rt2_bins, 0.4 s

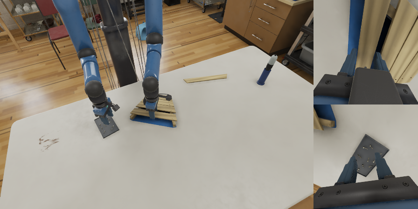R 439 -220 89, -1 0 -100, 81 -59 -1, 44. L 472 23 41, 0 -1 -100, -81 59 0, 44. Base. Camera 1055 -150 832, -61 21 -76, 38 92 -6

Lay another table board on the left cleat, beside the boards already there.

0 128 128 128 128 128 128 135 129 127 130 151 157 130 135 128 128 128
